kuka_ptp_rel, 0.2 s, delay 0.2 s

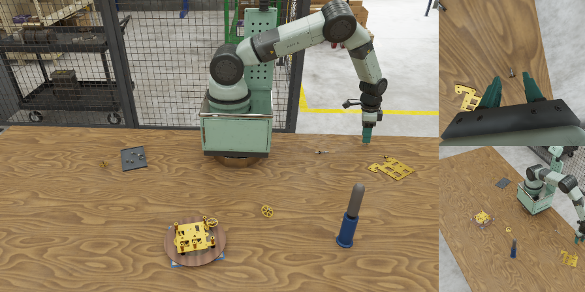R joints -87 62 18 89 -36 30 49, -83 518 49, 1 10 -100, -98 21 1, 46. Camera 1105 63 806, -82 -10 -57, -10 99 -3

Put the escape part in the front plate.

PTP_REL {A1 0.36, A2 0.43, A3 0.45, A4 -0.21, A5 -0.50, A6 -0.01, A7 -1.48}
